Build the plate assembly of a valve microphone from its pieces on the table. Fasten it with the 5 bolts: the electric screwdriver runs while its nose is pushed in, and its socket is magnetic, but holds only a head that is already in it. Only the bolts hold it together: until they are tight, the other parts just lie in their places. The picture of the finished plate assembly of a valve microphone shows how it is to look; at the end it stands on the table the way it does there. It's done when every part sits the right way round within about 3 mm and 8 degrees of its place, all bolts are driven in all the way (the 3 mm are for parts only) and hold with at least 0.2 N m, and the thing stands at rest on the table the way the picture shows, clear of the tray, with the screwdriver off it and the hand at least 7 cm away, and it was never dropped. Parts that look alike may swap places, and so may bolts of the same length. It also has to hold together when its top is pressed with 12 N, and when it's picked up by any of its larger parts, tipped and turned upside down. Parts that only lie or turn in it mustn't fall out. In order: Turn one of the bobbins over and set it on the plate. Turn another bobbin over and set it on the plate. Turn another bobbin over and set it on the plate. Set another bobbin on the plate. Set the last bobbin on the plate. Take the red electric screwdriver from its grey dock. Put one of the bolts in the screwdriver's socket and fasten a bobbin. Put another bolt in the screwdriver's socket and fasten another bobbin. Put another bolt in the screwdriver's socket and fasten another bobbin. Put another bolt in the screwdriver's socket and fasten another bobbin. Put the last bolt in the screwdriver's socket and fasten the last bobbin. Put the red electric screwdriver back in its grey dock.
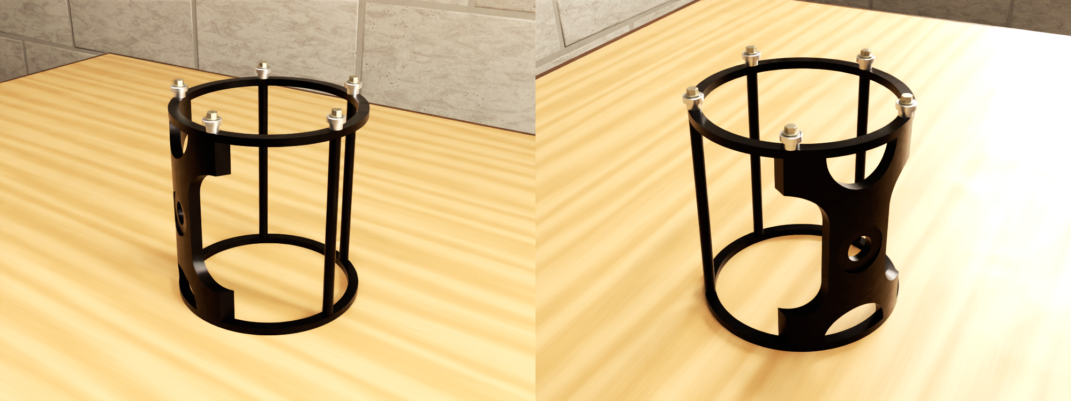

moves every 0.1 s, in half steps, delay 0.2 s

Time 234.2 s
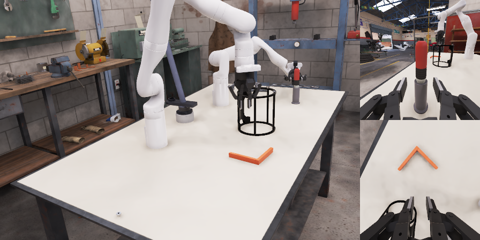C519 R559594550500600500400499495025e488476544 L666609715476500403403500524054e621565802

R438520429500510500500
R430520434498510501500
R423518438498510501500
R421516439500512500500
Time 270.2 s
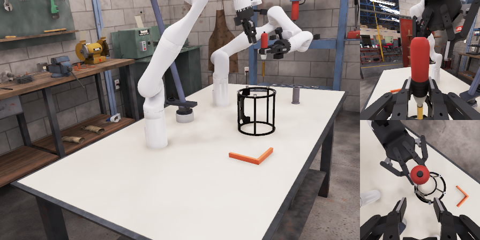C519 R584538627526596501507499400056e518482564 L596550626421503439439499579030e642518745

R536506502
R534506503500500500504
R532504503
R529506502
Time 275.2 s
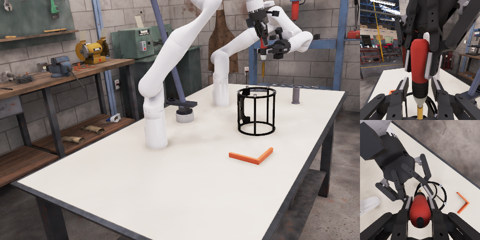C519 R597541628526597501507499400031e527487569 L596549626421502439439499579048e642518745

L514500513
L529500522
L540500533503500501503
L545506546515498505503
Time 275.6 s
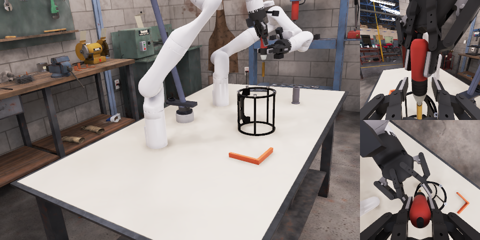C519 R597540628526596501507499400031e527487569 L598549628421502439439499579048e641519747

L541514555528498512495
L530524564545496518500
L520532567557494523492
L512534569563492526500
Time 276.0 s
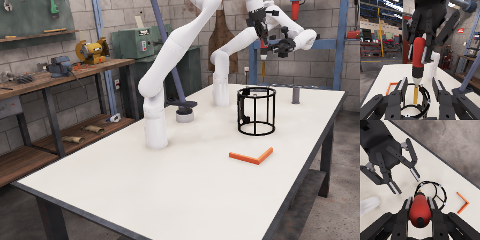C519 R597540628526596501507499400031e527487569 L607552638421506438438484577042e636514753

L509536568566490526500
L509534568568488525497
L510532570568486525500
L511530572566484526496
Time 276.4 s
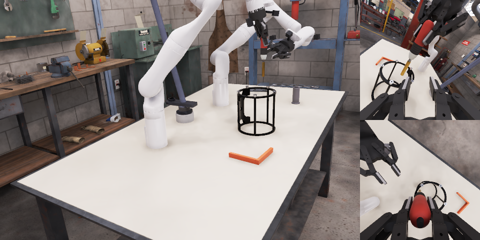C519 R597540628526596501507499400031e527487569 L610559653423521439441440554036e626501754

L511534572566480526500
L510538573568476525496
L510538573567474524500
L510534573567472524500
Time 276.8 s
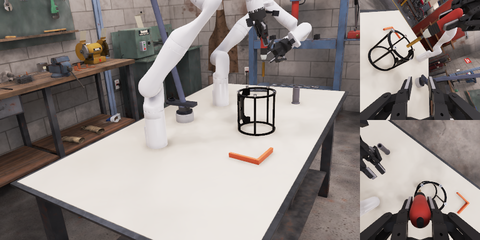C519 R597540628526597501507499400031e527487569 L613567669426535442452413509029e617492752

L511534575567470524496
L509534576566466522500
L511534575563464521496
L511532575562460520500
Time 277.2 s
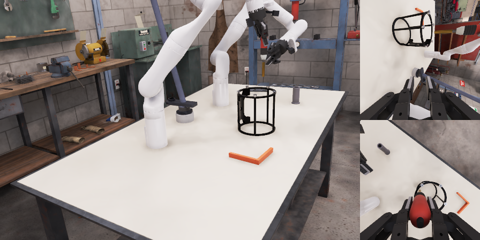C519 R597540628526597501507499400031e527487569 L615574685431549447472414457025e609485748

L513534575562458520497
L513534575559456519500
L511536575557454518500
L509536576556454516500
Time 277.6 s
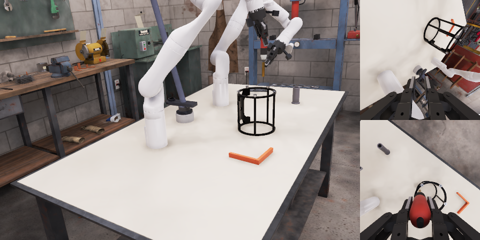C519 R597540628526596501507499400031e527487569 L617581702438562452504441419019e605481745

L510536570555452515500
L511534567551450512500
L512534569550448510503
L515534570548446511500
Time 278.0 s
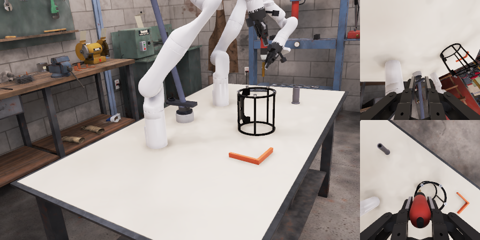C519 R597540628526596501507499400031e527487569 L619589718446573458542479411019e602479742

L512532569547446510496
L510532570545444506500
L511530572542442506500
L511530572540440505500
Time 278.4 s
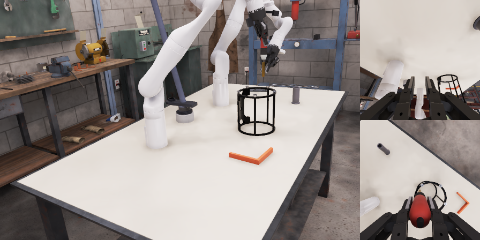C519 R597540628526596501507499400031e527487569 L622596733456583465575512435022e600478739

L509530568540440505500e495498499
L510530570539438503500
L512530574535434501500
L512532576534432499500
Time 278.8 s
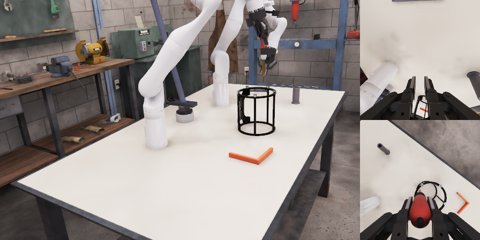C519 R597540628526596501507499400031e527487569 L624602748466590473594529480017e600478739

L511534575533430497500
L512534576532426495500
L513536578529422495500
L512538581527420491500
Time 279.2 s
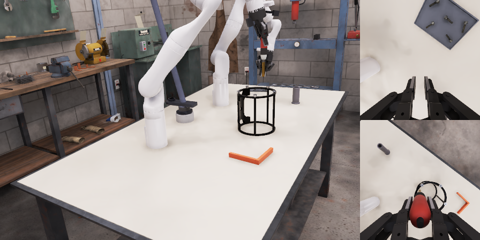C519 R597540628526596501507499400031e527487569 L626609764479596482589526537017e602479739

L511538584526418489500
L510536582523422487500
L509538568516434488500
L509540552513452490500
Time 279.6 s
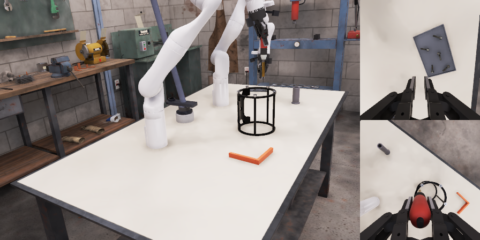C519 R597540628526596501507499400031e527487569 L629617782493599492552510585017e607482741

L507542528508472493500
L502538511505488497500
L501526502502496499500
L502514499
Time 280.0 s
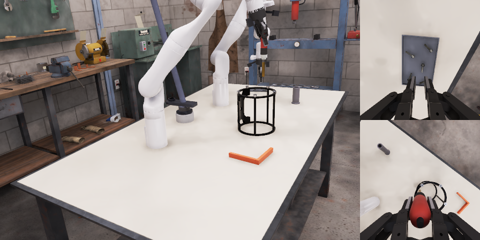C519 R597540628526596501507499400031e527487569 L630626791500600499523501597017e613487745

hold
L499502498
hold
hold
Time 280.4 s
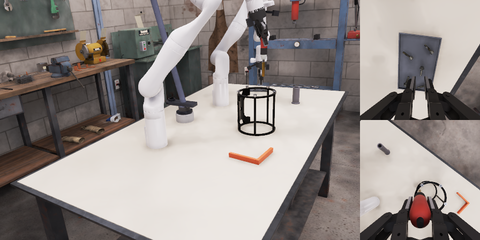C519 R597540628526596501507499400031e527487569 L630629791500600499522501598017e613487746

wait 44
L500504500500504500492
L500512500500510500500
L501520502500516500500
L501526502500518500500
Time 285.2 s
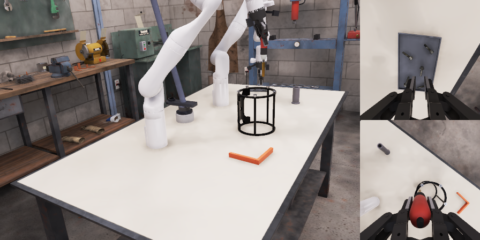C519 R597540628526596501507499400031e527487569 L630630791500600499525501597010e614488747

L500528504500516500500
L499526503
L501516502
L502508499500502500500
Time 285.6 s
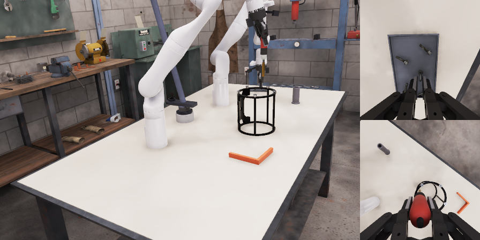C519 R597540628526596501507499400031e527487569 L630636792500600499535501594009e616491751

L498504501
hold
L500500500
hold
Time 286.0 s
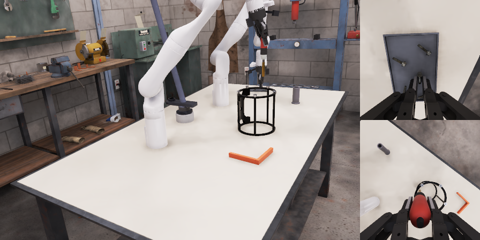C519 R597540628526596501507499400031e527487569 L630637792500600499536501593009e616491752

L500498500500500500491
L500500500
hold
hold
hold
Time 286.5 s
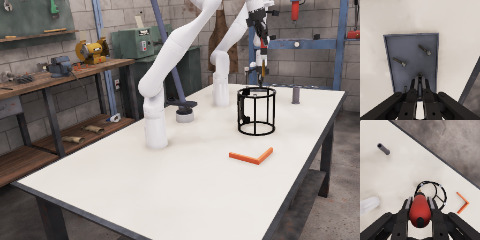C519 R597540628526596501507499400031e527487569 L630637792500600499536501593004e616491752

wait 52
L500496500
L500488500
L500474496501506497500
L498466485500514500500
